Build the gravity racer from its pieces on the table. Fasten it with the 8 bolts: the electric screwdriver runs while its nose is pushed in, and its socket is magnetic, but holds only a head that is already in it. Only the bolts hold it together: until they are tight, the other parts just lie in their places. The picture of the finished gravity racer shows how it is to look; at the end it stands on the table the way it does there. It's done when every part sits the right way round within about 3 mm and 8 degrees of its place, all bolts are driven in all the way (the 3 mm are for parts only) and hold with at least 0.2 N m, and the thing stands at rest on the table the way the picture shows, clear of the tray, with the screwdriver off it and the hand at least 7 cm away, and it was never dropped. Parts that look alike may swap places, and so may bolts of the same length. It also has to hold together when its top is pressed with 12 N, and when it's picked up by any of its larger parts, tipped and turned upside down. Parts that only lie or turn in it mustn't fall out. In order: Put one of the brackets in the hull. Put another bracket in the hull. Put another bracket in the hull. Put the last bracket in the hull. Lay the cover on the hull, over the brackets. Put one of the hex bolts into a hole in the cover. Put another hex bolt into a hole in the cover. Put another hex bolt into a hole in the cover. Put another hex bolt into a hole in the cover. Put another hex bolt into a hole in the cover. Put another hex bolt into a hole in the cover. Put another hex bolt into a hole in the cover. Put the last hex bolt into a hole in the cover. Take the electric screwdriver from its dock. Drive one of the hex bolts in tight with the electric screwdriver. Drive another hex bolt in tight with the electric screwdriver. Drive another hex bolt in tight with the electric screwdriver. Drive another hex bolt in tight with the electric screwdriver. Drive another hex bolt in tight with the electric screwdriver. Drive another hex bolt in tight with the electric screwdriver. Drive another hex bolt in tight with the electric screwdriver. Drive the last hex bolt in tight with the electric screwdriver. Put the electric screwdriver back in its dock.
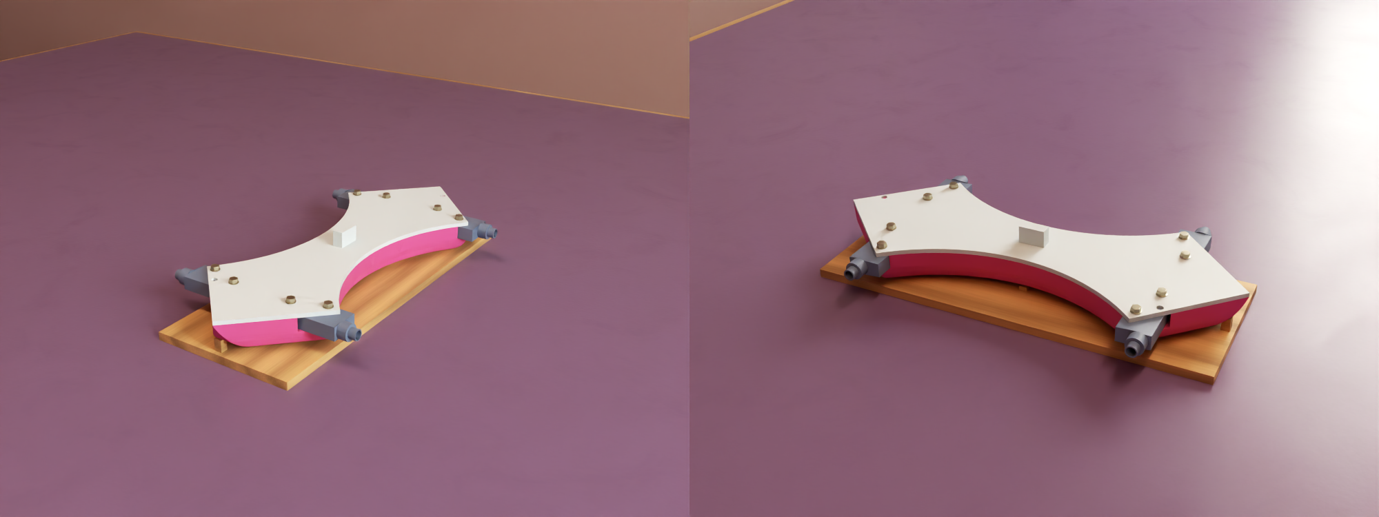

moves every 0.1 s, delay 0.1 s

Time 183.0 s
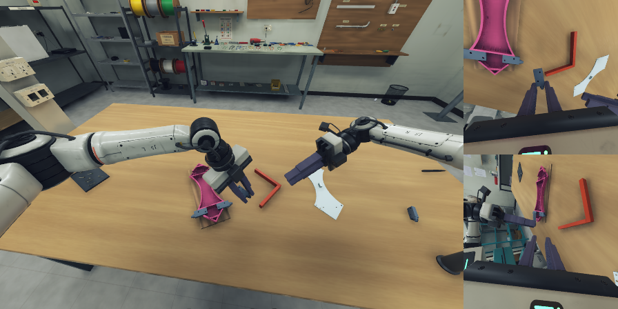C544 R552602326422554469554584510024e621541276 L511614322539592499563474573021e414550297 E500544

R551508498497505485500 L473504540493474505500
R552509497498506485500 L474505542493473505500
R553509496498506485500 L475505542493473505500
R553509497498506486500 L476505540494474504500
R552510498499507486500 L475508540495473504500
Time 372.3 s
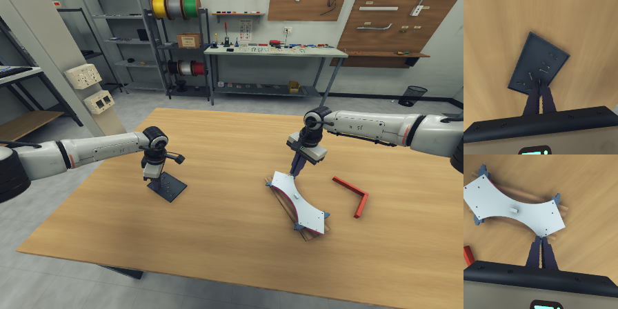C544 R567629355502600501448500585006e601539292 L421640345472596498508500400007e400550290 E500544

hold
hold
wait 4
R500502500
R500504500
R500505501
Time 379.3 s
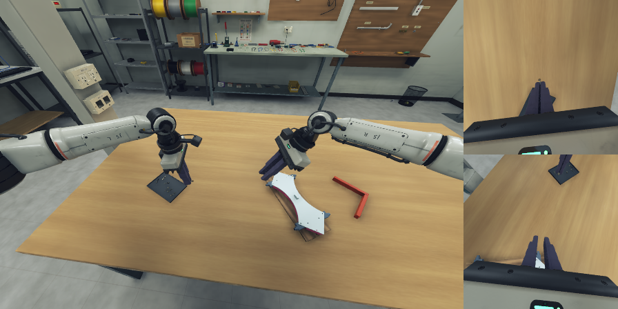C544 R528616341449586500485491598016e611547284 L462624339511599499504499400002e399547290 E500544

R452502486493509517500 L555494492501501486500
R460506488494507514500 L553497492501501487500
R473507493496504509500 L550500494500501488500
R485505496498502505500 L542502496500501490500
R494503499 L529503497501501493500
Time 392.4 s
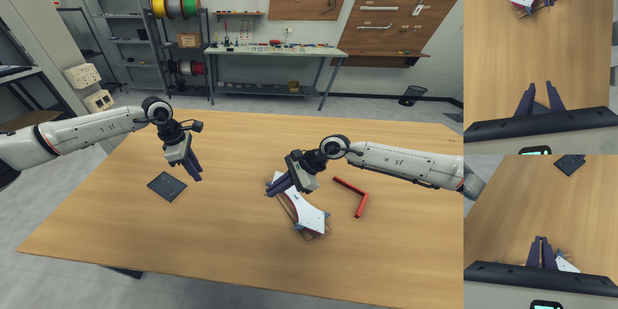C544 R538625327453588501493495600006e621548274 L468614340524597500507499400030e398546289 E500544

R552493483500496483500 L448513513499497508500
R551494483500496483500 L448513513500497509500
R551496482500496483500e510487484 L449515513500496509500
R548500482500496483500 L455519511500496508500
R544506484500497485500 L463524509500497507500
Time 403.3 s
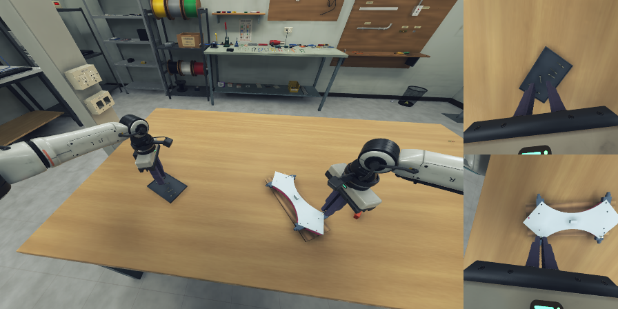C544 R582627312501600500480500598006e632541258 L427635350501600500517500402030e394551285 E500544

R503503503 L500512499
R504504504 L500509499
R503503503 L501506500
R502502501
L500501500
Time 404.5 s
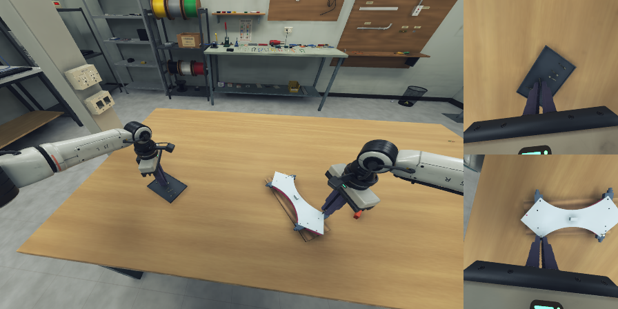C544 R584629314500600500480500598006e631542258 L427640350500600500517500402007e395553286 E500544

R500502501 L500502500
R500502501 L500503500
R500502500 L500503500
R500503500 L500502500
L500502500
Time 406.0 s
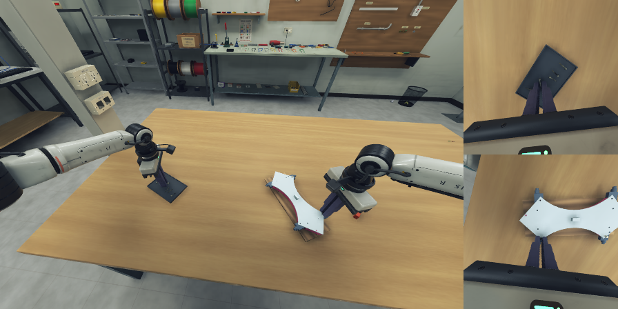C544 R584632314500600500480500598006e631543259 L427642350500600500517500402008e395554286 E500544

R500501501
R501503500
R500502501
R500503501
R500503501
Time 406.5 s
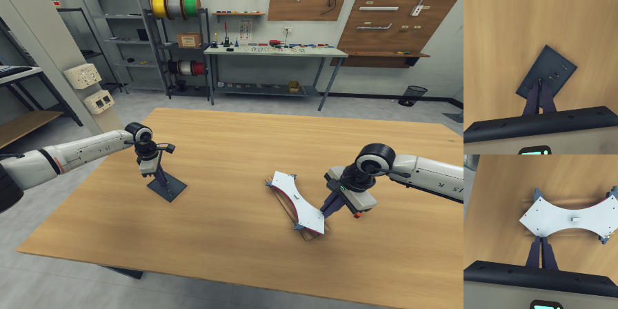C544 R584632314500600500480500598006e631548258 L427641350500600500517500402008e395555286 E500544

hold
hold
hold
hold
Re500505498
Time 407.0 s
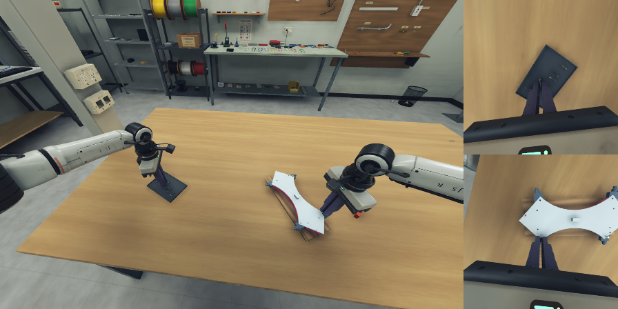C544 R584632314500600500480500598006e631548258 L427641351500600500517500402008e395555286 E500544

R500502500
R500501500
hold
hold
R500501500500500500514 L500505500500500500492
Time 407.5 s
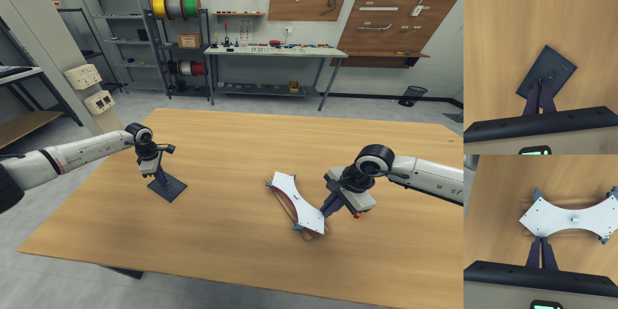C544 R584632314500600500480500598006e631549257 L427642350500600500517500402008e395555286 E500544

R500501500500500500507
hold
hold
hold
hold
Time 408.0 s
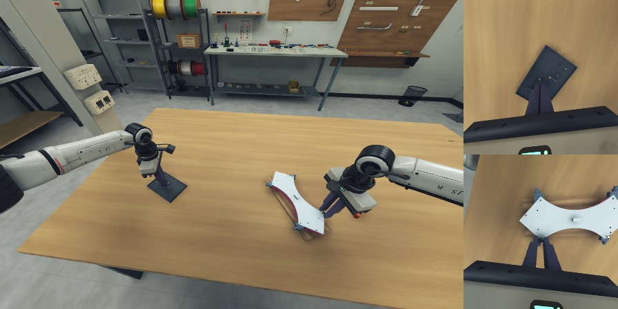C544 R584633314500600500480500598013e631549257 L427642350500600500517500402001e395555286 E500544

hold
hold
hold
hold
hold
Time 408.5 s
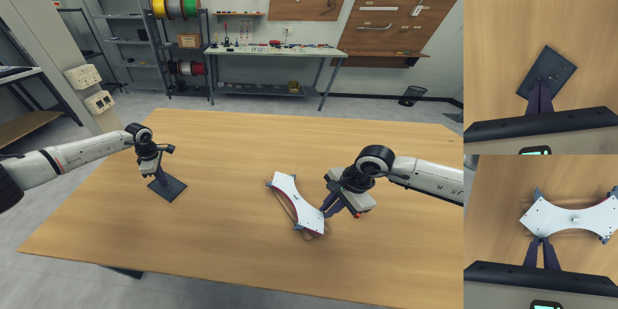C544 R584633314500600500480500598013e631549257 L427642350500600500517500402002e395555286 E500544

hold
hold
hold
hold
hold
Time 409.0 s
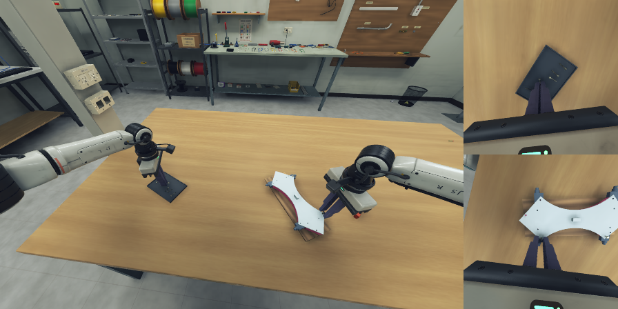C544 R584633314500600500480500598013e631549257 L427642350500600500517500402002e395555286 E500544

hold
hold
hold
hold
hold
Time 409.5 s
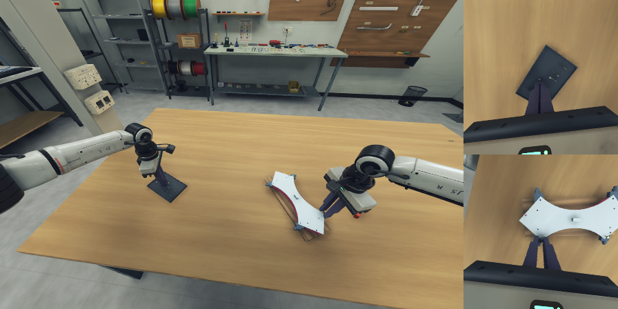C544 R584633314500600500480500598013e631549257 L427642350500600500517500402002e395555286 E500544

hold
hold
hold
hold
hold
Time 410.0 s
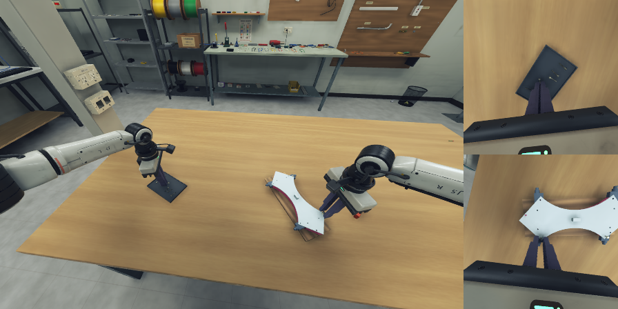C544 R584633314500600500480500598013e631549257 L427642350500600500517500402002e395555286 E500544

hold
hold
hold
hold
hold
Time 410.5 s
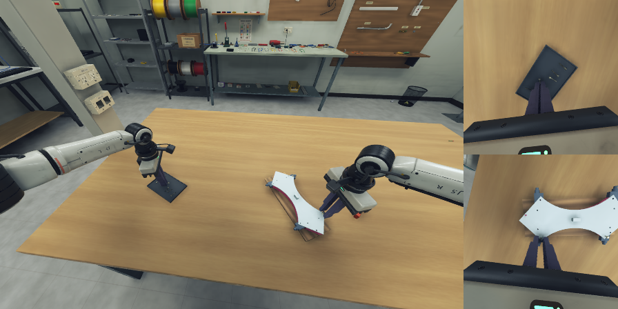C544 R584633314500600500480500598013e631549257 L427642350500600500517500402002e395555286 E500544

hold
hold
hold
hold
hold
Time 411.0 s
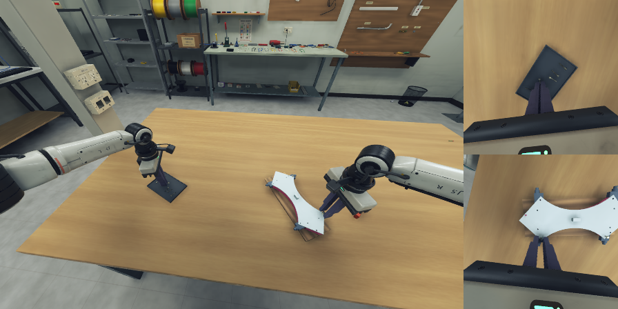C544 R584633314500600500480500598013e631549257 L427642350500600500517500402002e395555286 E500544

R500499501 L500504500
R500495501 L500500500
R498489501500500501503 L502492499500500499500
R492480501500501502500 L508480496500501495500
R485474501500502503500 L517474492500501490500
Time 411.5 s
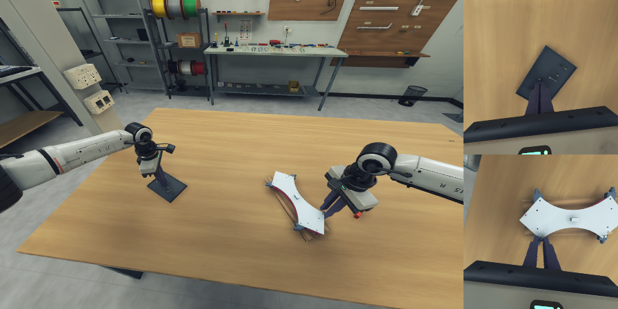C544 R583630314499600500480500598013e632549256 L428640350501600500517500402002e395555285 E500544

R473475502499502506500 L529476487500502485500
R463480503499503507500 L539482482500503481500
R455486504499503508500 L547488479500503480500
R451489504499503508500 L551491477500503479500
R450492505500503508500e486503522 L552493476501503479500
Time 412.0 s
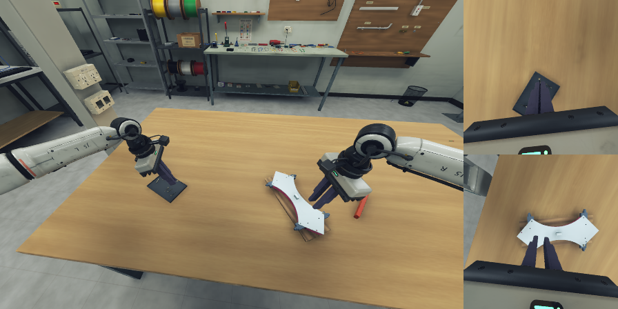C544 R567618315489599500485499599016e629548262 L445629342529596501513497401002e387554279 E500544

R450494504500503509500 L550494476501503479500
R450495503499503509500 L550495477501503479500
R450495504499504508500 L551496479502503479500
R450495504499504508500 L551495479502503479500
R450495504499503509500 L550495480502503479500
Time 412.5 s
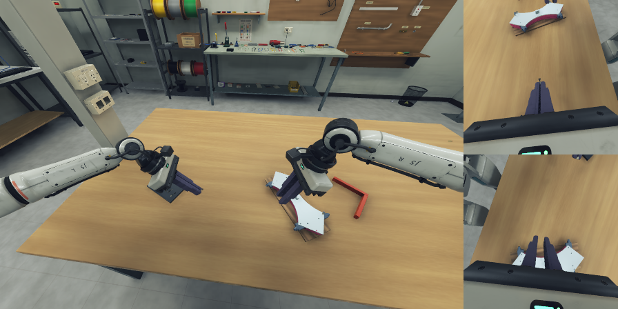C544 R536615318472596499493498600016e617552277 L476626328566575500504496400002e385565271 E500544

R450496504499503509500e478506520 L548498481503502481500
R451498504499503508500 L542500484502501485500e507521496
R454502503499502508500 L530500490501501490500
R462507502499502507500 L518501495501500494500
R475509501500502504500 L508502498
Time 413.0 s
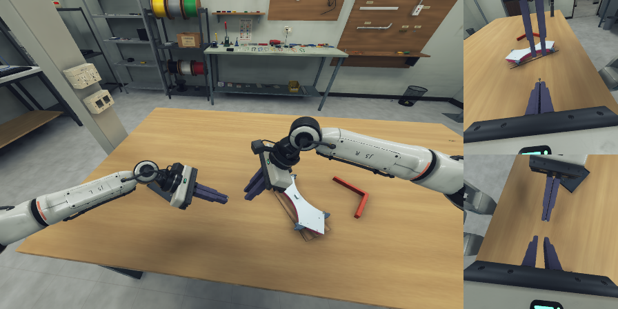C544 R512613320459591499497500600016e607555286 L497624320584555500501499400002e388573270 E500544

R486508500500501502500
R494504500 L500500499
hold
R500500501
hold
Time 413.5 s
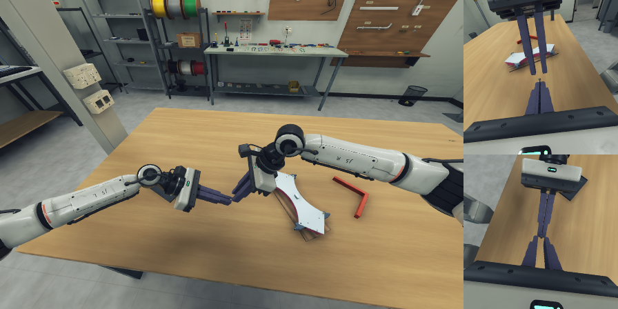C544 R504616320456590499499501600016e602558288 L500624320585553501501499400002e388574269 E500544

hold
hold
hold
hold
hold
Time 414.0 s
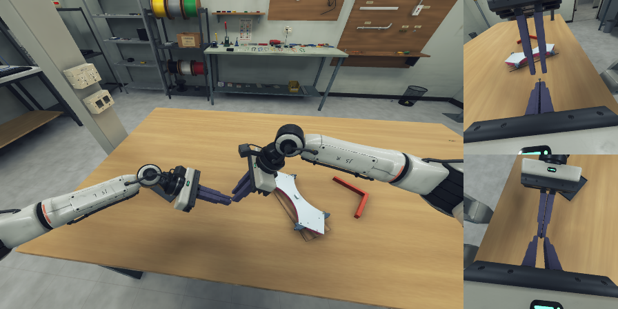C544 R504616320456590499499501600016e602558288 L499624320585553501501499400002e388574269 E500544

hold
hold
hold
hold
hold
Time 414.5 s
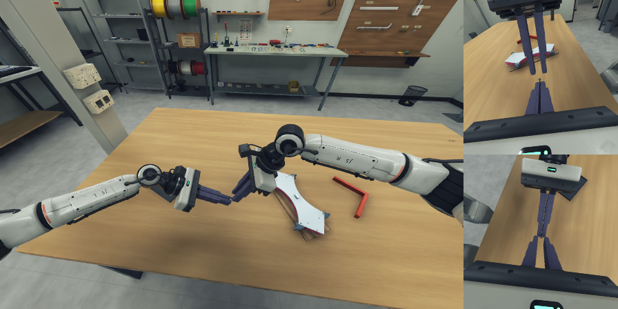C544 R504616320456590499499501600016e602558288 L499624320585553501501499400002e388574269 E500544

hold
hold
hold
hold
hold
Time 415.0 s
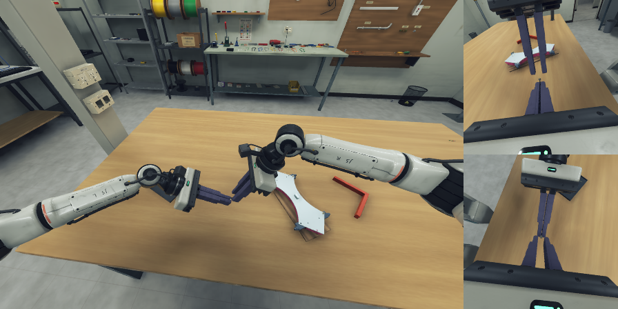C544 R504616320456590499499501600016e602558288 L499624320585553501501499400002e388574269 E500544

hold
hold
hold
hold
hold
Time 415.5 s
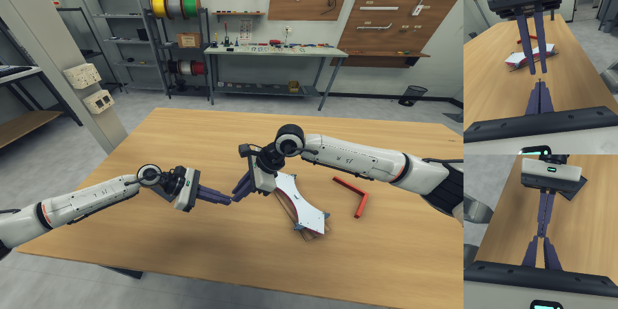C544 R504616320456590499499501600016e602558288 L499624320585553501501499400002e388574269 E500544

hold
hold
hold
hold
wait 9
R500502500500500501500
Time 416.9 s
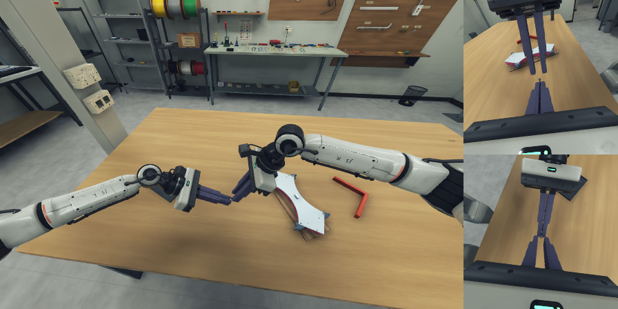C544 R504616320456590499499501600016e602558288 L499624320585553501501499400002e388574269 E500544

R499505500
R497508500500500502500
R496509499
R497507500
R497504500
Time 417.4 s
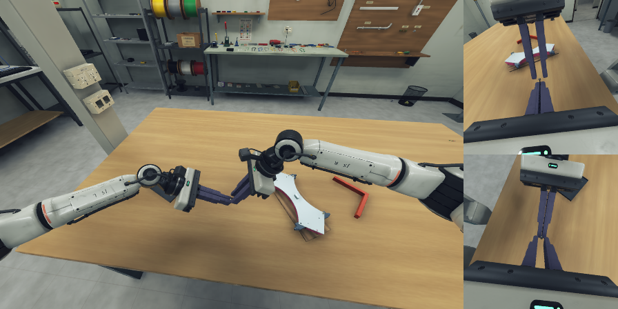C544 R503620320454589499499501600016e602561287 L499624320585553501501499400002e388574269 E500544

hold
R500501500
R500500500500501500484
hold
hold
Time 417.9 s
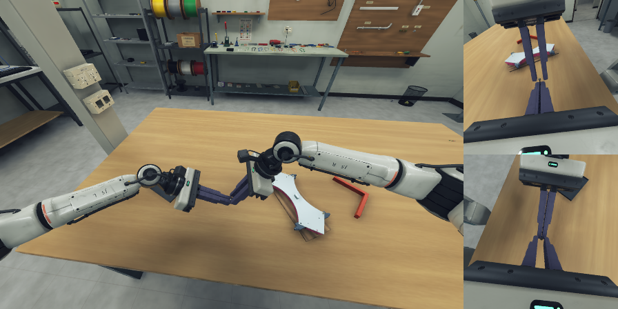C544 R502620320454589499500501600008e602561287 L499624320585553501501499400002e388574269 E500544

hold
R500500500
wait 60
L499500501500500500514
L499500501500500500512
hold
L500500500
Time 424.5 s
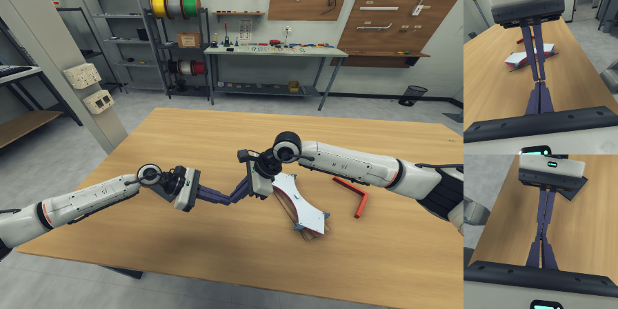C544 R502620320454589499500501600006e602561287 L499625320585553500501499400015e389574269 E500544

R502500500 L500500499
R506500500501499500500 L496498499
R513499500501498499500 L489494500498499501516
R525499499501497497500 L479490501495497504500
R536499498502495495500 L470488504491493507500
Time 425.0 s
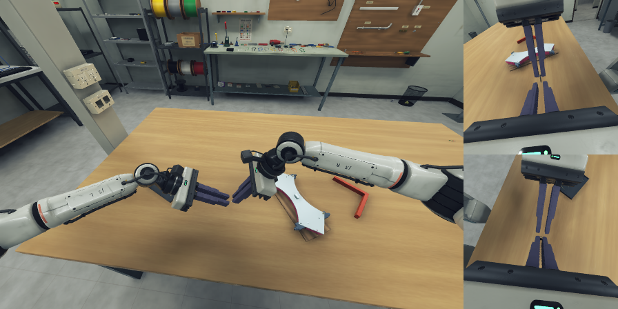C544 R507620320455589499498500600006e606560285 L496623320584554500502497400014e385571268 E500544

R544499496503493493500 L462489508485489511500
R549499495504491491500 L456492513481485515500
R551500494504490490500 L453497517480481517500
R551500494503490489500 L453502520480479517500
R551499494502490489500e519485483 L453504522481478518500
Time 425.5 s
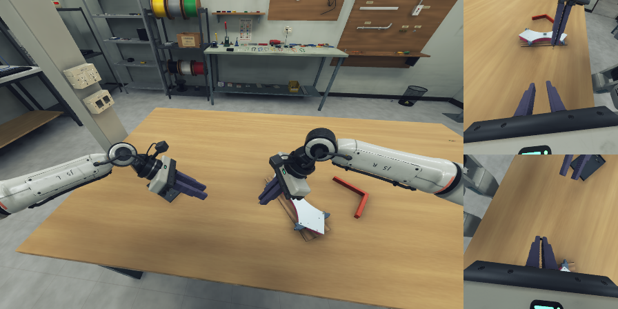C544 R530620318467594500484494599006e617555277 L475618325570571502529474408030e380560268 E500544

R551498494502490490500 L454504522483477518500
R551499493502490490500 L455505522485476518500
R550500492502489490500 L455506522487475518500e507485513
R549502492501489490500 L454507522489474518500
R547504491500490490500 L454507522490473518500
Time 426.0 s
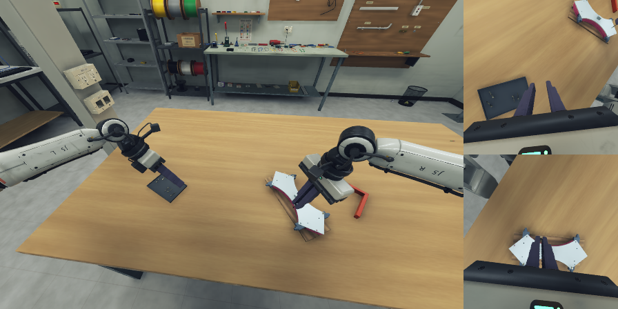C544 R558619314485599500463494593006e627548266 L450621338542591501575466443030e382551274 E500544

R541509491500491490500 L454508522492472518500
R533513494500492492500 L456511521494473518500
R521514497500495495500 L463517518496475516500
R511511499500498497500 L472521513498479514500
R504506500 L483520508500486510500
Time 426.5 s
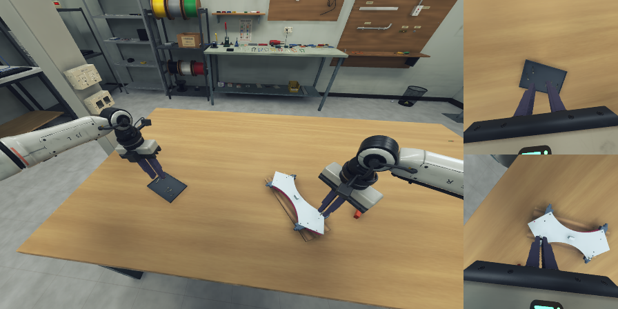C544 R578625310500600499449501586006e631547257 L425627349510600501599490493030e389549281 E500544

L492515504500493505500
L497508501500497502500
hold
hold
hold
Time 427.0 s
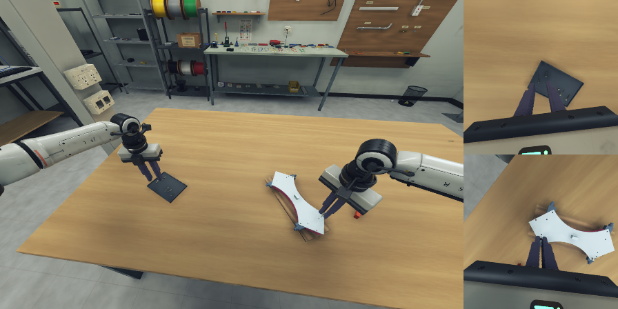C544 R579626310501600499448501586006e631548257 L420634351500600500600500507030e392551284 E500544

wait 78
L500500500500500500479
L500501501502501500500
L499503502505502500500
L498504503509504499500
L499505505512505499500
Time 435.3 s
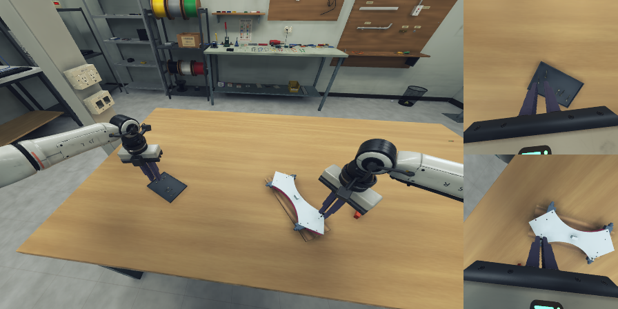C544 R579626310501600499448501586006e631548257 L420635352500600506600499505007e388551281 E500544

L499505507513506499500
L499505507513506499500
R500501500502500498500 L499505507514506500500
R499503499503500495500 L499505506514506500500
R498504499504500494500 L499504505511505500500
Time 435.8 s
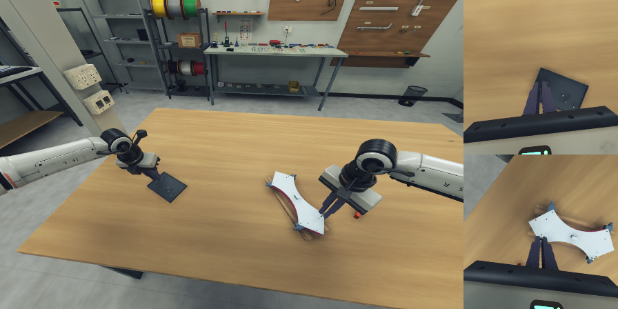C544 R579627310504600501448501586006e631548258 L420638355503595531600499493007e381552272 E500544

R498504500504500494500 L500503504509503500500
R498503500503500496500 L500502501505502500500
L500500500
hold
hold
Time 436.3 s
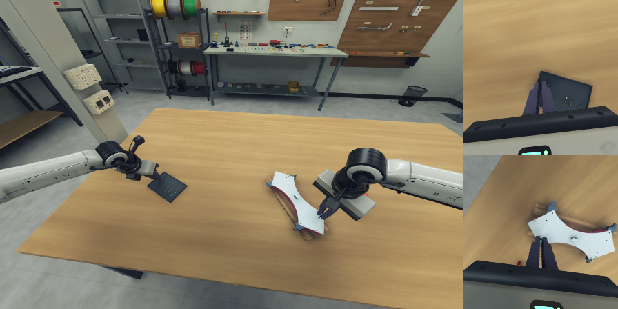C544 R578628310511599506448500586006e630549260 L420638357505591541599500488007e379553269 E500544

hold
L500501500
R500502500 L500502500501500500500
R500503499501500501500 L501503500
L500503500501500501500
R500502500 L500503500
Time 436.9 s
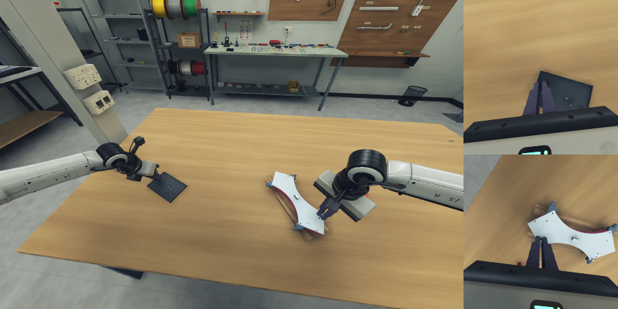C544 R578629309510599507448499586006e631549259 L420639357504591542599501488007e379554269 E500544

R500503500 L501503500
R500503500 L500502500
R500502500 L500502500
R500502500 L500503500
R500502500 L500503500
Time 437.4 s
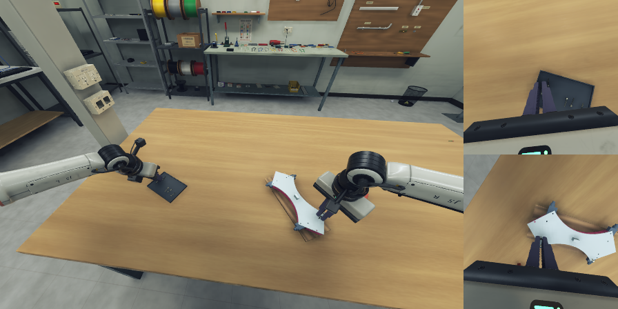C544 R578630310510599507448499586006e630550259 L420641357504591542599501488007e379554269 E500544

R500503500 L500504500
hold
R499502500 L500505500
R499503500
R500503500
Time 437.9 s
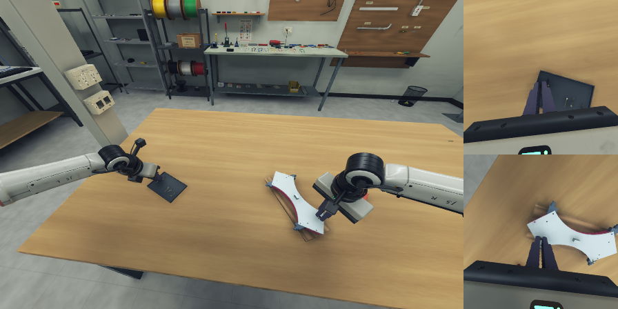C544 R578631310510599507448499586006e630550259 L420641357504590542599501488007e379554269 E500544

R500502500
R499503500
R499503500
R499502500
hold
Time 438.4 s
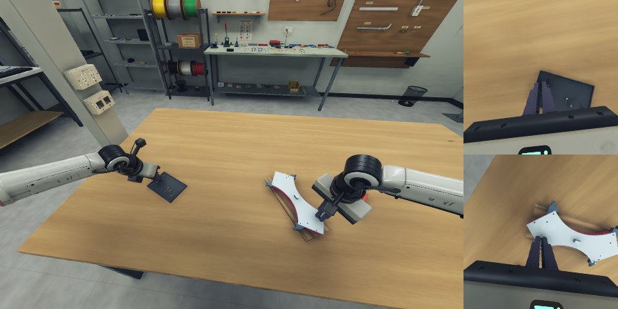C544 R578632310510599507448499586006e630551259 L420641357504591542599501488007e379554269 E500544

hold
hold
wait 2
R499502499
R499503499
R499504499
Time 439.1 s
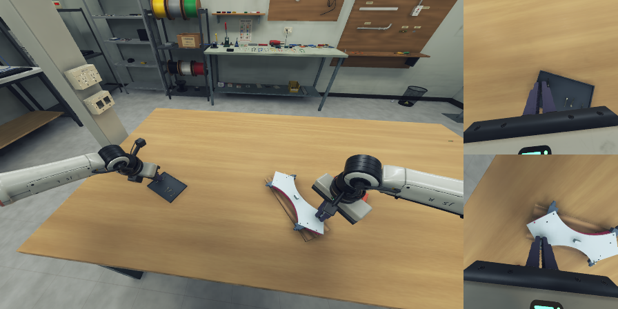C544 R578632310510599508448499586006e630551259 L420641357504590542599501488007e379554269 E500544

hold
hold
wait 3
Re500506498
R499503499
R498500499
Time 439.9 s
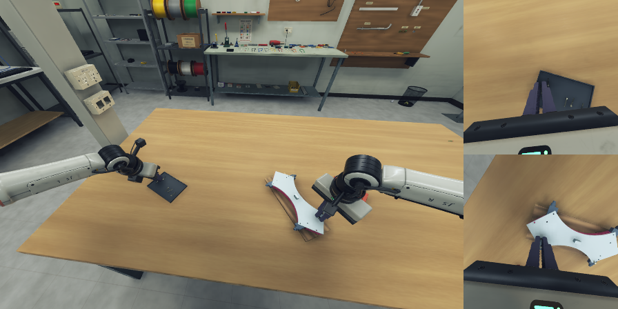C544 R578632310510599508448499586006e630552259 L420641357504590542599501488007e379554269 E500544

R498499498
R499500500
R500503500
R500504500
hold
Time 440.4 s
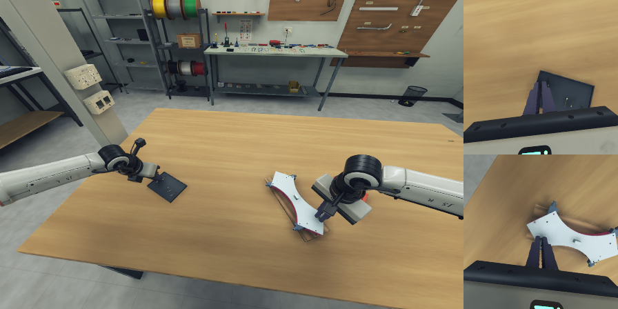C544 R577632310510599507448499586006e630552259 L420640357504590542599501488007e379554269 E500544

R500504500
hold
hold
hold
hold
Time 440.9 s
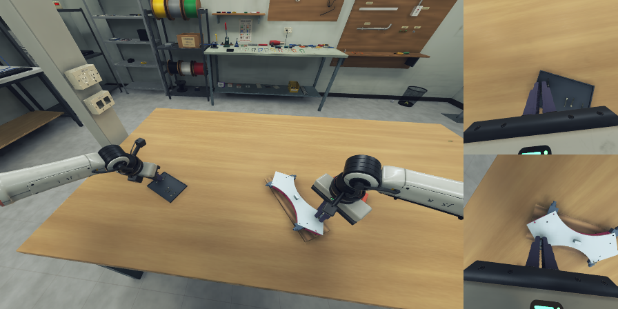C544 R577632310510599507448499586006e630552259 L420641357504590542599501488007e379554269 E500544

hold
Re499509497
R500503500
R500502500500500500514 L500505500499500500493
R500502500500500500507
